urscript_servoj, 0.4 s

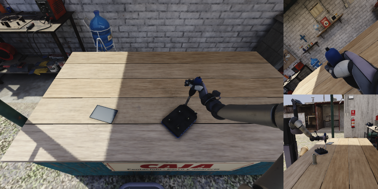R joints 125 54 9 100 -72 51 92, 581 -234 223, 50 87 0, 87 -50 -4, 0, tips 12 40 101, 18 39 104, 4 39 102, -10 38 100. Torso joints 754. Base. Head 0 50. Camera 128 -2 662, 64 0 -77, 0 -100 0
servoj([2.1794, 0.9374, 0.1537, 1.7519, -1.2524, 0.8902, 1.6124])
rq_move(255)
set_thumb([0.012, 0.040, 0.101])
set_index([0.018, 0.039, 0.104])
set_middle([0.004, 0.039, 0.102])
set_ring([-0.010, 0.038, 0.100])
set_torso([0.754])
set_base([0.000, 0.000, 0.0000])
set_head([-0.0006, 0.8712])

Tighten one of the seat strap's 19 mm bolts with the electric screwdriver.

servoj([2.2093, 0.9703, 0.0988, 1.7060, -1.3339, 0.8918, 1.6905])
set_thumb([0.023, 0.063, 0.088])
set_index([0.015, 0.014, 0.086])
set_middle([0.004, 0.034, 0.099])
set_ring([-0.010, 0.037, 0.099])
set_base([0.000, 0.000, 0.0001])
